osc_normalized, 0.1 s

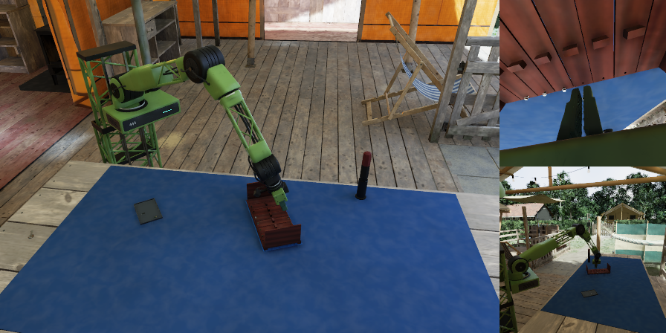R 1052 145 36, 16 28 -95, -87 49 0, 6. Base. Camera 1900 -779 1097, -63 54 -56, 67 74 -3

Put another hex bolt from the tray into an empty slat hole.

[0.000, 0.000, 0.000, 0.000, 0.000, 0.000, 1.00, 0.000, 0.000, 0.000]
